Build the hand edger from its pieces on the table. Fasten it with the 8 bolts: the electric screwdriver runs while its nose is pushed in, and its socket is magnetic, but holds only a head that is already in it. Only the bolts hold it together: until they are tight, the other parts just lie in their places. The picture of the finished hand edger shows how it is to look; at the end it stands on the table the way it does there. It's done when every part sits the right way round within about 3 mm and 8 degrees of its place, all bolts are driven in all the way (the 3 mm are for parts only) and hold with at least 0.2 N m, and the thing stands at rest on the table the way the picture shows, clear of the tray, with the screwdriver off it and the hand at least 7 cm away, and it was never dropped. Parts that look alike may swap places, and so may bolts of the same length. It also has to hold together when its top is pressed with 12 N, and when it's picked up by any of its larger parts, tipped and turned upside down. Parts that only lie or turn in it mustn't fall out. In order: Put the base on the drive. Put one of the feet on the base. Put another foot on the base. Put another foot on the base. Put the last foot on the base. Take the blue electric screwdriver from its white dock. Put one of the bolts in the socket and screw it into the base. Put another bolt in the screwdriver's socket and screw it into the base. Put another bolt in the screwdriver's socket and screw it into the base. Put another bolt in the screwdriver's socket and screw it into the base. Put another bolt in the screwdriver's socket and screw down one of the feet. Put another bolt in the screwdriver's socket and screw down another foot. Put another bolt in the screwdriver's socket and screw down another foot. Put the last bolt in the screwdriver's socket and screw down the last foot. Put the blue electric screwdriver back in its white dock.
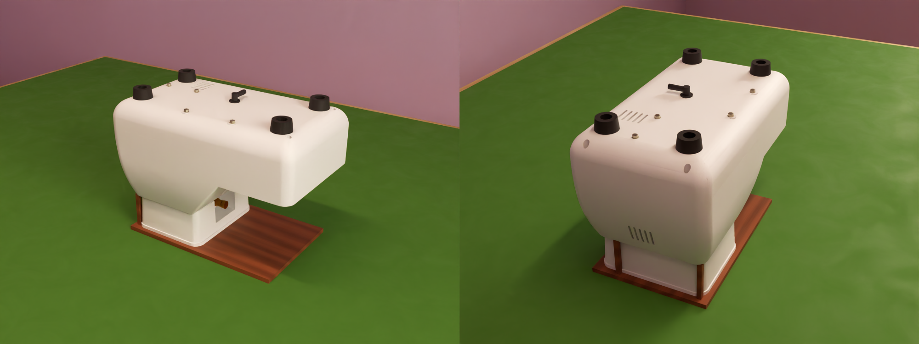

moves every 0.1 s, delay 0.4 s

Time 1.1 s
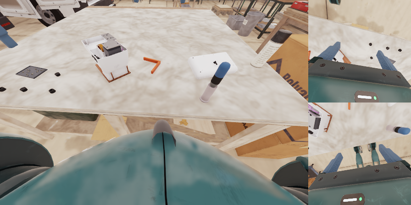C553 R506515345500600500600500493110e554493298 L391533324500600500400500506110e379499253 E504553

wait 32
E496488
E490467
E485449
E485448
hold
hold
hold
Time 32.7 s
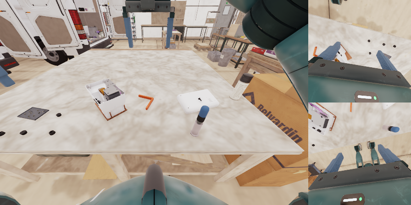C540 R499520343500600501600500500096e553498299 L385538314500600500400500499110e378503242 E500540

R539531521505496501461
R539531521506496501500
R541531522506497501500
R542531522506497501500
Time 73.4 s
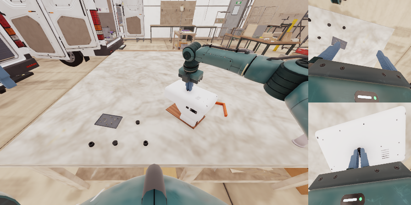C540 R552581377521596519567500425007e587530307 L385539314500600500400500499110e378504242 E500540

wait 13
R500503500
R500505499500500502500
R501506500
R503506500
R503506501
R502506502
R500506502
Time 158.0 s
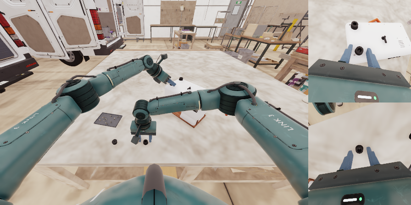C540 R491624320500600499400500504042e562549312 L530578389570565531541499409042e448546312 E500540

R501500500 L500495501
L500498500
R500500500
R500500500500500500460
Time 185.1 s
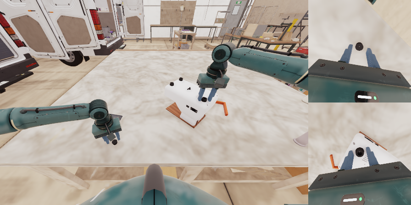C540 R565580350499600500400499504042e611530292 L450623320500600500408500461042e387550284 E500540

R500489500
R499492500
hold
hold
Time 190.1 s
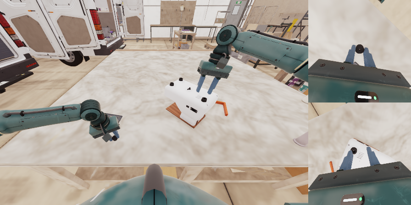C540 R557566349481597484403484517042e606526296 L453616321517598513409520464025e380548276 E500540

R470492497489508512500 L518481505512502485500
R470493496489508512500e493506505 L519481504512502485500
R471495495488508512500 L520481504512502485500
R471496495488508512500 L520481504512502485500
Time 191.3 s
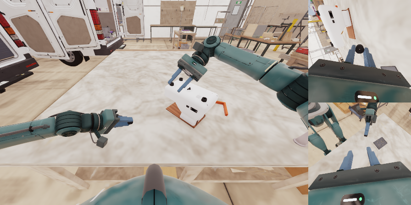C540 R519558342429557458432461562042e598538302 L477591327570550551442581500025e374553262 E500540

R499500498500500500500 L519482504513502485500e515541493
Re500505500 L519485504512501485500
L519483505512501485500e525544491
Re499504500 L519485505512502485500
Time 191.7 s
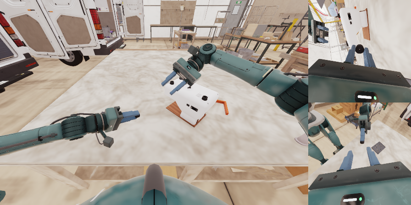C540 R514558339425551458437460566042e599540302 L486582330581521555463591519025e377564263 E500540

L519483506512502486500e533540493
Re499504500 L519486506512501486500
L518483506513501486500e540533494
Re499504500 L518485506512502486500
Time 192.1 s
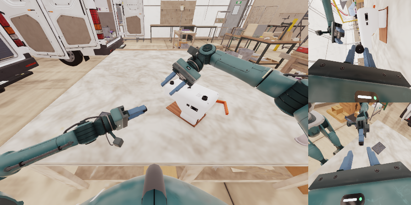C540 R514559339425551458437461567042e599541302 L494576331583496555482592534025e386584260 E500540

L517482507512502486500e541521500
Re499504500 L516487506509501488500
L515487505507501490500e532509503
Re500503500 L511493504504501494500
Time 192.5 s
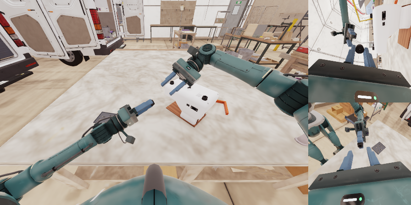C540 R514558339425551458437460566042e599541302 L502568334581466548504585553025e402600260 E500540

L507493502e512496502
R500502500e499504500 L503500501501500500500
Le502497499
hold
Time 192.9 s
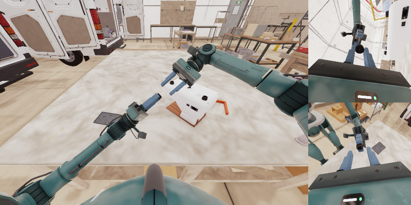C540 R514559339425551458437461567042e599541302 L508563337575450543516577561025e415607262 E500540

hold
L500498500
hold
hold
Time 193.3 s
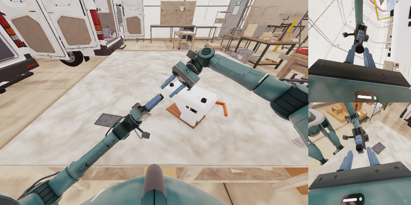C540 R514561339425551458436461567042e598544302 L509564337575449542517576562025e416608262 E500540

hold
hold
hold
hold
hold
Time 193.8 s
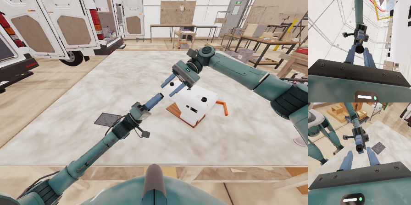C540 R514560339425551458437461567042e598544302 L509564337575449542517576562025e416607262 E500540

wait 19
R497502498
R494504495500500501500
R491506494
R492506495
R492505496e500499500
R494504496
R496502498
hold
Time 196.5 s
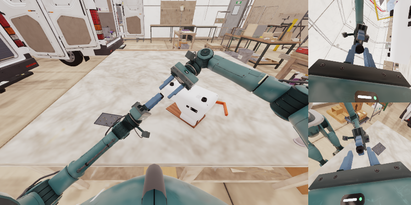C540 R511562337424550458437460567042e598546302 L509564337575449542517576562025e416607262 E500540

hold
R500500500500500500460
R500500500500500500460
R500500500500500500464
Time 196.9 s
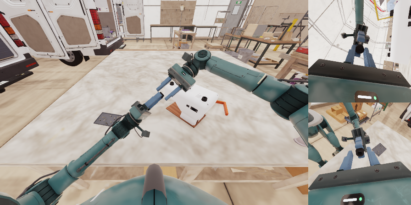C540 R509562336424550458437460567042e598544302 L509563337575449542517576562025e416607262 E500540

hold
hold
hold
hold
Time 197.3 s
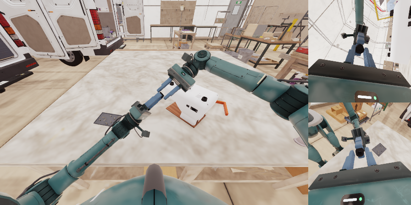C540 R509562336424550458437460567025e598544302 L509563337575449542517576562025e416607262 E500540

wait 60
L500500500500500500517
hold
hold
hold
hold
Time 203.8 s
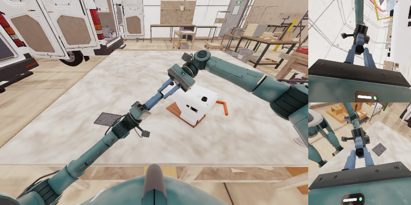C540 R509562336424550458437460567024e598544302 L509563337575449542517576562029e416607262 E500540

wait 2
R503499502501500500500 L497502498
R508496504501500499500 L493505496499500500468
R518492509503500495500 L487509494497499502500
R527489513505500491500 L482512494495497504500
R536488517507500487500 L478514495492495507500
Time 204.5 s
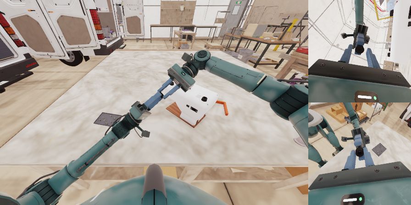C540 R509562336424550458437460566024e598544302 L509563337575449542517576562042e416607262 E500540

R542489519508500485500e502474498 L477514498489493510500
R546492520509500484500 L476513501488493511500
R548495520509500483500 L476513503488493512500
R550498519509500482500 L476512505488493513500
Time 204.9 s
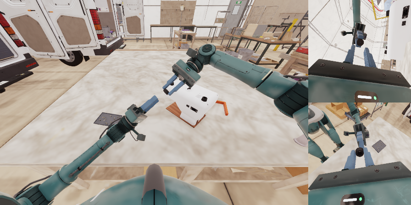C540 R518559341429559461433462564024e599539301 L503567335576455547512580558018e408605255 E500540

R551499519509500482500e503481495 L476510506489493513500
R552501519509500483500 L476510507489494513500
R552505519510500483500 L477510508488494514500
R550510518510500483500 L478510508488494514500
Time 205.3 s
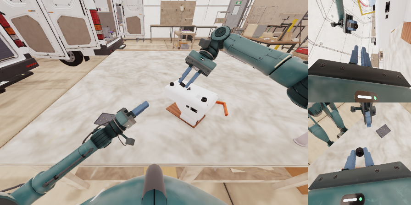C540 R538557349445578470426471560024e600530300 L493574335576477561492590543010e394597252 E500540

R548513518509500482500e504493495 L477509508489495514500
R545519516509500483500 L477509509489495514500
R539524515509500484500 L477509509488495514500
R529527511508500486500 L477509508488496514500
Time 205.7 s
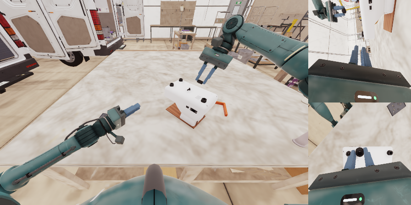C540 R560559357467593482420482557024e602527298 L483579338572504570470592526010e383582255 E500540

R519527508506500489500 L477509509488496515500
R509523505504500493500 L477509509488496515500
R504518503502500496500 L477508509488496514500
R502511501 L476508510487496514500
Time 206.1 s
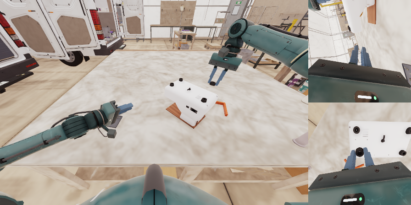C540 R578567364490599495417494556024e605527296 L473583341563530572451587508010e376565259 E500540

R500506500 L477509510487497514500
L478509509487497513500
L478510507487497513500
R500500500 L477510507486497513500
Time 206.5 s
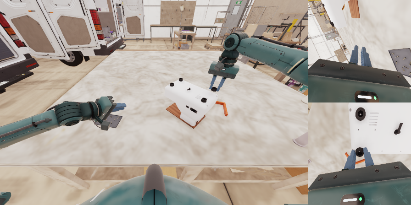C540 R581576366499600500417499555024e607530296 L462586345550554568434574490010e376558263 E500540

L477510508485498512500
L478510509485498512500
L478512509485498512500
L479513508485498511500
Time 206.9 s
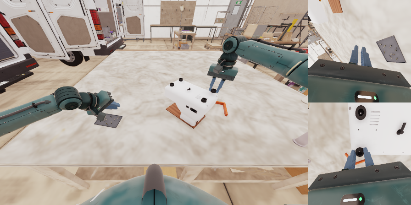C540 R581577366499600500417499555024e607530296 L453590349535575557421556474010e378556270 E500540

L480514507485498510500
L482516507484498509500
L484518506483499509500
L486521505483499508500
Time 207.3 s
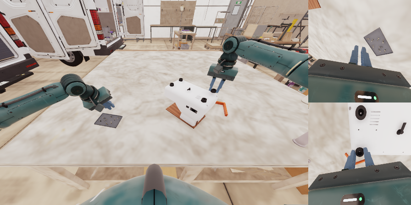C540 R582577366499600500417499555024e607530296 L442596353517592536414532460010e383555278 E500540

L490522502485499506500
L493520500488500505500e514501514
Re499496499 L496517500492500503500
L498511500
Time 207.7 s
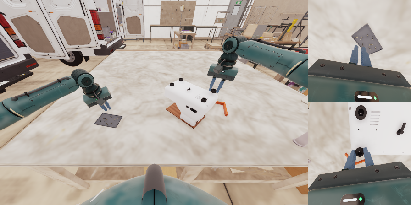C540 R582577366499600500417499555024e607530296 L436602355506599516412513454010e390555287 E500540

L500507500499500501500
R500500499 L500503500
L500502500500500500500
hold
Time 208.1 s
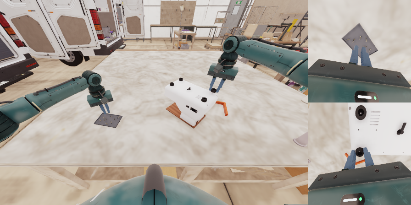C540 R582576366499600500417499555024e606528295 L433609355501600500412500452010e395556291 E500540

hold
hold
hold
hold
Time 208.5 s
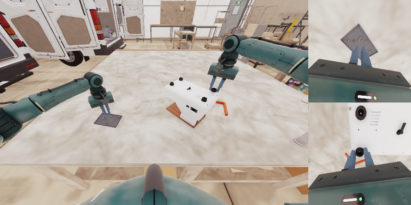C540 R581576366499600500417499555024e607528295 L433610355500600500412500453010e395556291 E500540

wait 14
R500502500
R499505500
R499506500
R500505500
R500504500
R500504500
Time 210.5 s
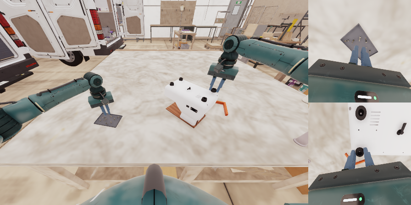C540 R581577366499600500417499555024e607528295 L433610355500600500412500453010e395556291 E500540

R500503500
R500503500
hold
hold
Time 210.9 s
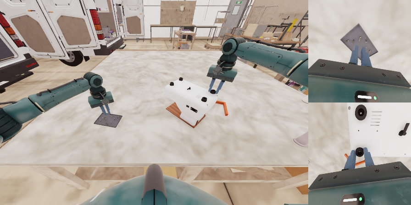C540 R581579366499600500417499555024e607529295 L433610355500600500412500453010e395556291 E500540

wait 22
R500501500
R500502500
hold
hold
hold
hold
hold
hold
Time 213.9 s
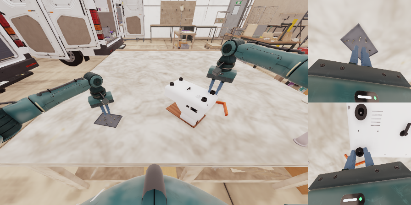C540 R581580366499600500417499555024e607530295 L433610355500600500412500453010e395556291 E500540

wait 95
R500502500500500500518
hold
hold
hold
hold
hold
hold
